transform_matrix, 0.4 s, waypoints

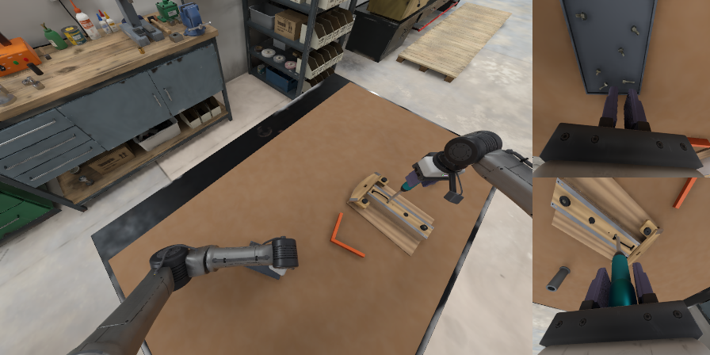R 513 -500 246, 3 1 -100, 0 100 1, 36. L 293 -52 42, 0 0 -100, 88 -48 0, 14. Base. Head 0 60. Camera 227 0 760, 50 0 -87, 0 -100 0
right matrix: -0.999 -0.004 0.032 0.513 -0.004 1.000 0.006 -0.500 -0.032 0.006 -0.999 0.246; gripper: 0.036
left matrix: 0.476 0.880 -0.003 0.293 0.880 -0.476 -0.003 -0.052 -0.004 -0.001 -1.000 0.042; gripper: 0.014
base: 0.000 0.000 0.000
head: 0.001 1.046

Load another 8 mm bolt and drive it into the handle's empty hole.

right matrix: -0.999 -0.004 0.033 0.513 -0.004 1.000 0.006 -0.501 -0.033 0.006 -0.999 0.250; gripper: 0.000
left matrix: 0.468 0.884 -0.003 0.296 0.884 -0.468 -0.020 -0.049 -0.019 0.007 -1.000 0.046; gripper: 0.052
